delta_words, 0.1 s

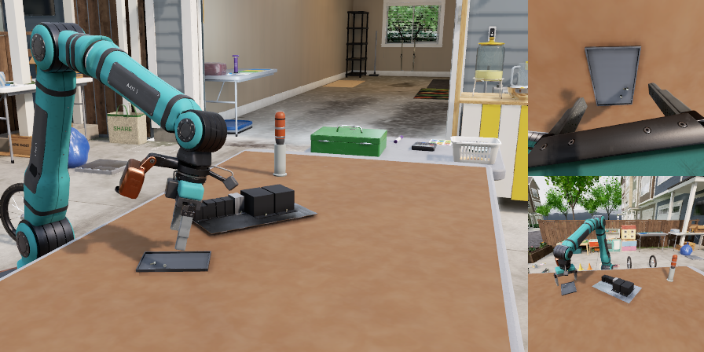R -182 410 1116, -24 97 -6, 23 0 -97, 110. Camera 475, 0 25 97, 100 0 0

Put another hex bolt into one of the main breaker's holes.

R right 4 down 10 away 1 tipaway 1 ccw 1 tipright 4
